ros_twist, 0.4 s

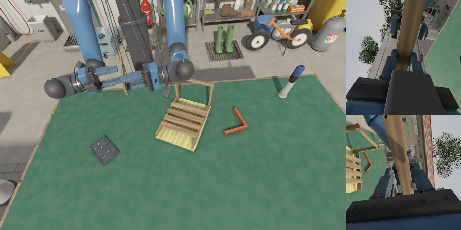R 470 -110 381, -1 100 0, 1 0 100, 44. L 525 -79 380, -1 -100 0, 0 0 -100, 29. Base. Camera 1011 0 802, -57 9 -81, 25 97 -6

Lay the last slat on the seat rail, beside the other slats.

right_twist: {linear: {x: 0.005, y: -0.092, z: -0.041}, angular: {x: -0.19, y: -0.03, z: -0.07}}
right_gripper: {position: 0.044}
left_twist: {linear: {x: 0.042, y: 0.082, z: -0.099}, angular: {x: 0.41, y: 0.23, z: 0.04}}
left_gripper: {position: 0.000}
cmd_vel: {linear: {x: 0.000, y: 0.000}, angular: {z: 0.000}}
